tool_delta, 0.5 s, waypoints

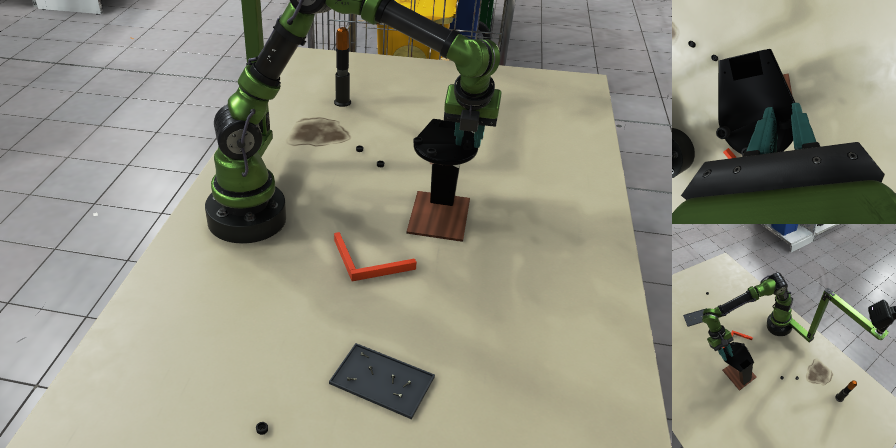R 253 680 1156, 10 92 39, 97 1 -25, 24. Camera 898, 0 61 79, 100 1 0

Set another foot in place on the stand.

R501499507499437500500
